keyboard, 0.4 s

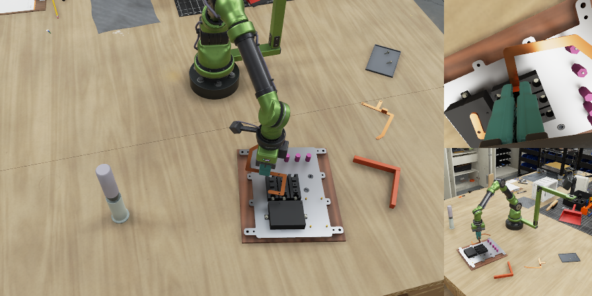R 118 930 640, -1 100 1, 21 -1 98, 7. Camera 1033, 0 79 61, 100 0 0

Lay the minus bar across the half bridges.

> d39 f19 s7 q11 x7
